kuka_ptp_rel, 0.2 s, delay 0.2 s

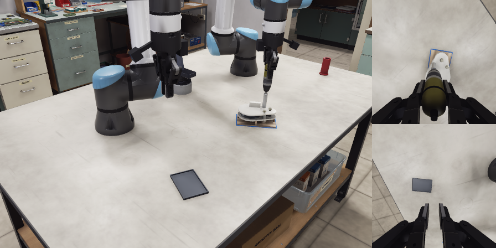R joints -29 -20 115 95 90 -101, 428 -471 291, 1 -1 -100, -95 30 -1, 18. L joints 32 7 104 111 91 -103, 431 36 203, 1 2 -100, 71 -70 -1, 33. Camera 1019 -997 628, -61 62 -50, 71 70 0

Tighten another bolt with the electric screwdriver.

L: PTP_REL {A1 0.87, A2 1.94, A3 -3.72, A4 -1.39, A5 0.21, A6 0.91}
L: GRIP(23.1)
